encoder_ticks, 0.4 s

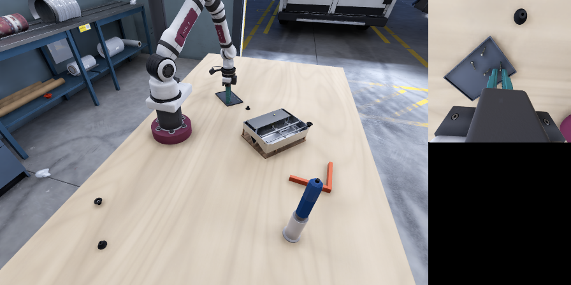R joints -62 39 117 -11 26 61, 172 312 15, 4 0 -100, -1 -100 0, 9. Camera 400 -648 591, -23 71 -66, 95 30 0
1340,2495,3383,1919,2346,2739,9

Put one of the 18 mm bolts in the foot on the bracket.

1341,2494,3383,1919,2348,2737,6
